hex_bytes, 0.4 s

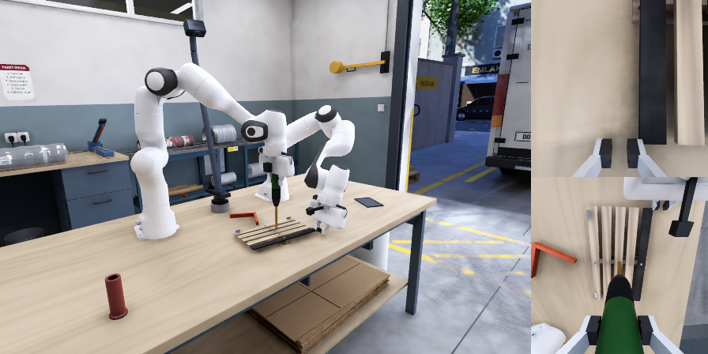R 36 313 1224, 0 100 0, 55 0 -84, 37. L 220 530 1214, -33 92 -21, -54 0 84, 15. Camera 1316, -1 23 97, 100 3 0

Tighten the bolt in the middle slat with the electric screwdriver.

8077E780A800800800FFF801802800800800800CFA
